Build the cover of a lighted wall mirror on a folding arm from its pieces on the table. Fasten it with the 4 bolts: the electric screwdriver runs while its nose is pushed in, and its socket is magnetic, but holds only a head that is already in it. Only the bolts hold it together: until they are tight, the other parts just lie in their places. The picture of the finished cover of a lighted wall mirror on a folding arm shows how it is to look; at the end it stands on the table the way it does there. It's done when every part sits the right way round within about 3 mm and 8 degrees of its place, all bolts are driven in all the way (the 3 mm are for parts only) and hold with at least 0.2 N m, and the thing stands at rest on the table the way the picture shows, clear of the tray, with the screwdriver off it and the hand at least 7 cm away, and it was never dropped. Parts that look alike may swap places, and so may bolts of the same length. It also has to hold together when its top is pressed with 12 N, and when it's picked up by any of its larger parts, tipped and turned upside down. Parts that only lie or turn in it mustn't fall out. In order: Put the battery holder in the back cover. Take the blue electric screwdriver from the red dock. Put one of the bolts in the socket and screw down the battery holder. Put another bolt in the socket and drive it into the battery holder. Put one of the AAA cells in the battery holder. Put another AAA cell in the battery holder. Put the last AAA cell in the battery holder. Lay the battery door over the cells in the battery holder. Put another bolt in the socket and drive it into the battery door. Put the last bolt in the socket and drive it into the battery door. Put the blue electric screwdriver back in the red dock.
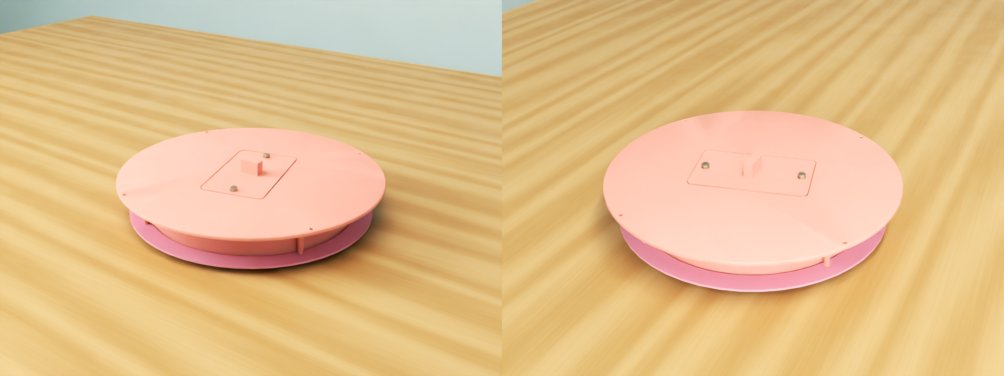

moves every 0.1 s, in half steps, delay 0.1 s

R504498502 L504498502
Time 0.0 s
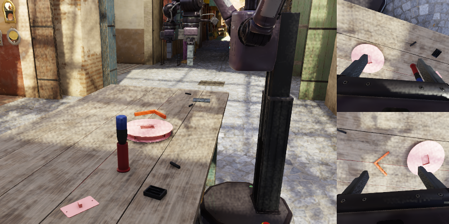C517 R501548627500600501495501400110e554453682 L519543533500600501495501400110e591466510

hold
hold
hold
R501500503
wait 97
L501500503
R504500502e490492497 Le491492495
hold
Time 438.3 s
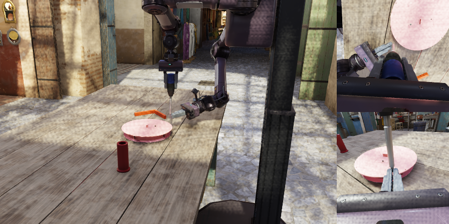C517 R502617597411521460459500591002e571544668 L502581597500600499400500504037e488486531

L500498500500464500500
L498498499502464501500
L499498497502468501500
L503498495500476500500
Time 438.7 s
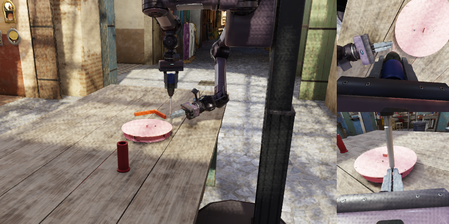C517 R501617598411520460459500591002e571544668 L501581598501600500403501477037e488489530

L505498496500498500500
L504500497500520500500
L503498499500532500500
L503498499500536500500
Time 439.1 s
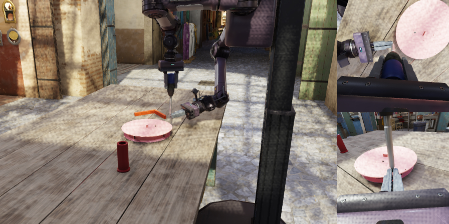C517 R502617597411520460459500591002e571544668 L502581597501600500402501480037e488488530

L502498501500536500500
L500498500500536500500
L499498497500536500500
L500498496502536501500
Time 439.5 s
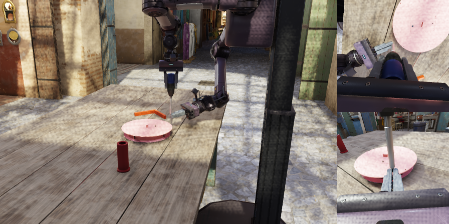C517 R501616598411520460459500591002e571544668 L502581598501600500400501508037e488487531

L502498496501536503500
L502498496499536502500
L502498496500536500500
L501498498500536500500
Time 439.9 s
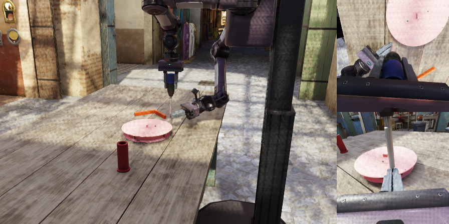C517 R501616597411520460459500591001e571544668 L502581597501600500406501535037e488485530

L503498499499536502500
L503498499499536502500
L501498498500536500500
L501498498500536500500
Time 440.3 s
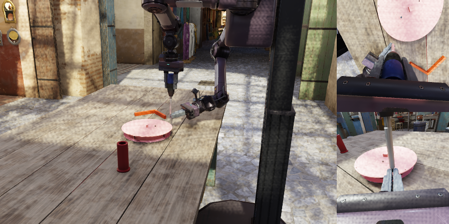C517 R502616597411520460459500591002e571544668 L502582598501600500420501560037e488484531

L501498498500534500500
L501496498500526500500
L502498496500504500500
L502498496502484501500
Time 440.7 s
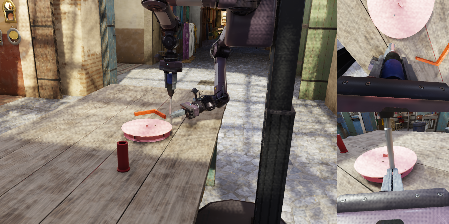C517 R501616597411520460459500591001e571544668 L502582598501600500434501575037e488483532

hold
hold
L503498499499498502500
hold
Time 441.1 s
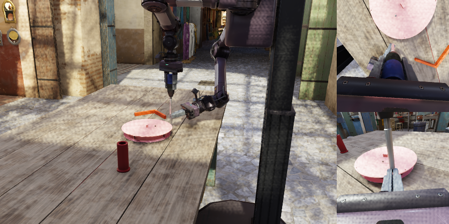C517 R501616597411520460459500591001e571544668 L502582597501600500429500570037e488483531

L501496498500500500500
hold
hold
hold
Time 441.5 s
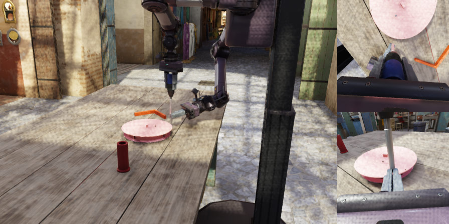C517 R502616597411520460459500591001e571544668 L502582597501600500429501570037e488483531

hold
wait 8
L501498498499500502500
hold
hold
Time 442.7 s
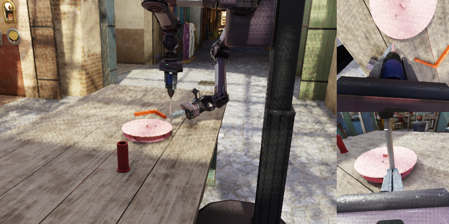C517 R501616597411520460459500591001e571544668 L502582598501600500429501570037e488483532

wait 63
R503500499500500500514
R503500499500500500508
hold
hold
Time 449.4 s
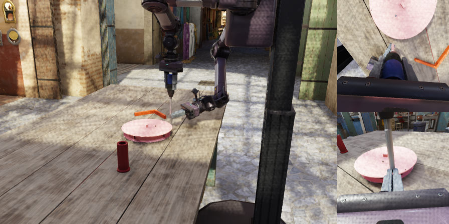C517 R502617598411520460459500591014e571544668 L502582597500600500428501570037e488483532

R501498498
hold
L503496499
R505498498 L503494499
